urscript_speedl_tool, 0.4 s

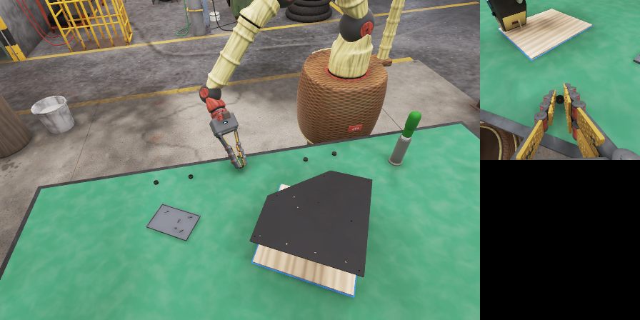R -47 738 747, 36 66 -67, -88 0 -47, 16. Base. Camera 776, -4 70 71, 100 6 0

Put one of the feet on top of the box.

speedl(in_tool([-0.011, 0.001, -0.006, 0.02, 0.69, 0.00]), a=5)
rq_move(232)
set_base([0.000, 0.000, 0.000])
